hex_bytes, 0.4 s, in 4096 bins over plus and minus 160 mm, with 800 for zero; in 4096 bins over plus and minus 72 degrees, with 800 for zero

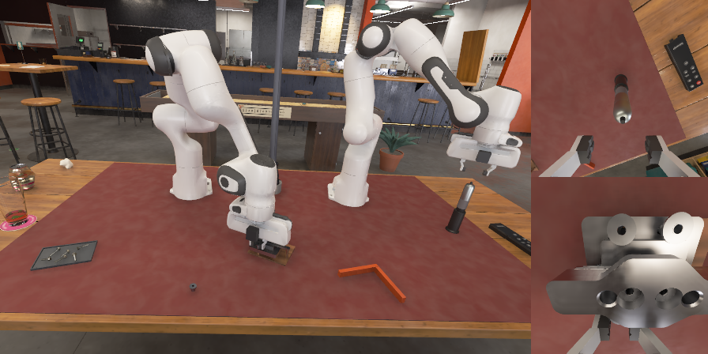R 9 548 701, 0 100 1, 92 0 -40, 18. L 776 340 916, 0 100 1, 88 0 -48, 55. Camera 597, 3 41 91, 100 -6 0

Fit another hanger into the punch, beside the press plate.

8057F68018037FD7FE95580080080080080080050E
